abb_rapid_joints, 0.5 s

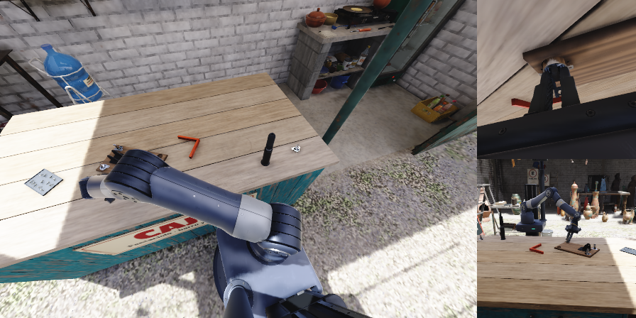R joints -59 70 50 -44 68 110, 498 450 802, 55 -33 -77, 52 85 0, 13. Torso joints 455. Base. Camera 8 133 1469, 54 -18 -82, -31 -95 0
MoveAbsJ [-59.0,69.7,49.5,-43.8,67.5,110.0], vmax, fine, tool0;
g_MoveTo 13.0;
Set_torso [455.1];
Set_base [0.0,0.0,0.0];

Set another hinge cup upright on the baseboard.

MoveAbsJ [-59.2,70.7,49.3,-44.8,67.4,110.9], vmax, fine, tool0;
g_MoveTo 0.0;
Set_base [0.1,-0.1,0.0];
